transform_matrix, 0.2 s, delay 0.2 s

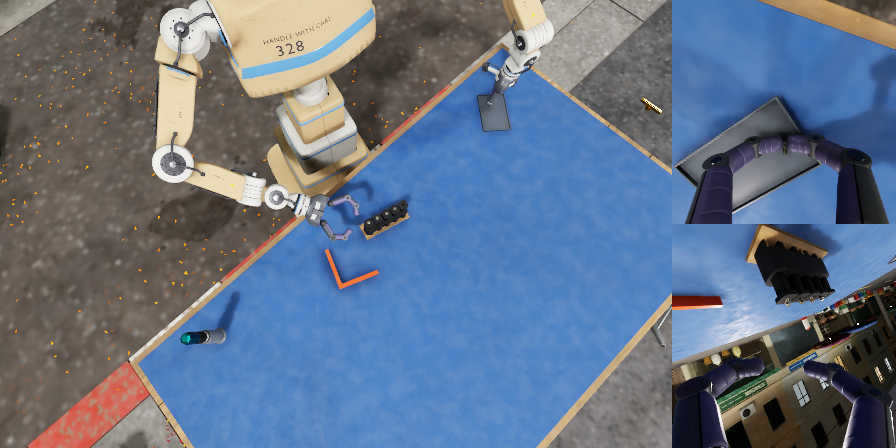R 527 -107 160, 65 69 -31, -56 71 42, 40, tips 0 -29 130, 0 28 131. L 315 566 5, -6 -3 -100, -54 84 0, 3, tips 0 10 130, 0 -9 131. Base. Camera 773 -247 1136, -27 9 -96, 47 88 -5
right matrix: -0.511 -0.559 0.653 0.527 0.103 0.715 0.692 -0.107 -0.853 0.421 -0.308 0.160; gripper: 0.040; thumb: 0.000 -0.029 0.130; index: 0.000 0.028 0.131
left matrix: -0.837 -0.545 -0.056 0.315 -0.544 0.839 -0.033 0.566 0.065 0.003 -0.998 0.005; gripper: 0.003; thumb: 0.000 0.010 0.130; index: 0.000 -0.009 0.131
base: 0.000 0.000 0.000

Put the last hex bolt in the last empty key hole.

right matrix: -0.511 -0.559 0.653 0.527 0.104 0.714 0.692 -0.107 -0.853 0.422 -0.307 0.160; index: 0.000 0.028 0.130
left matrix: -0.807 -0.588 -0.060 0.318 -0.587 0.809 -0.031 0.559 0.067 0.010 -0.998 0.023; gripper: 0.000; thumb: 0.000 0.008 0.128; index: 0.000 -0.004 0.129
